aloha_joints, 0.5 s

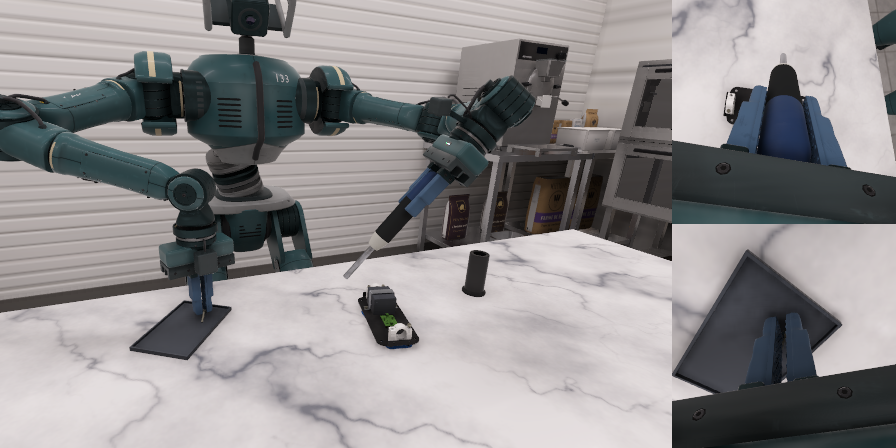R joints 76 44 -100 107 -105 75 -129, 414 -173 21, 0 1 -100, -27 96 1, 6. L joints 81 31 -68 57 -67 95 -78, 558 147 219, -22 -59 -78, -95 31 3, 31. Torso joints 356. Base. Camera 1051 -213 373, -86 40 -31, 41 91 4
[1.410, 0.536, -1.186, 1.000, -1.168, 1.666, -1.363, 0.28, 1.334, 0.770, -1.739, 1.873, -1.841, 1.305, -2.258, 0.06, 0.356, 0.000, 0.000, 0.000]

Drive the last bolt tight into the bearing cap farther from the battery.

[1.410, 0.537, -1.184, 1.001, -1.165, 1.667, -1.363, 0.01, 1.327, 0.765, -1.743, 1.864, -1.848, 1.297, -2.259, 0.09, 0.356, 0.000, 0.000, 0.000]
